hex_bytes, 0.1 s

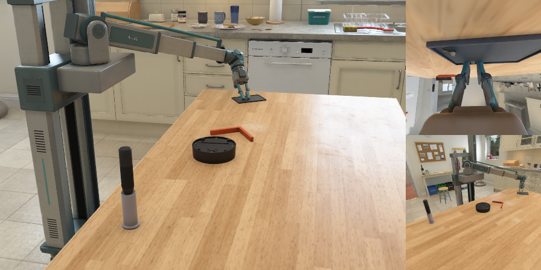R 198 650 2229, 18 70 -69, 97 0 26, 15. Base. Camera 674, -1 36 93, 100 2 0

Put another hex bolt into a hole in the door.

8038007F98057627FFD94800800800
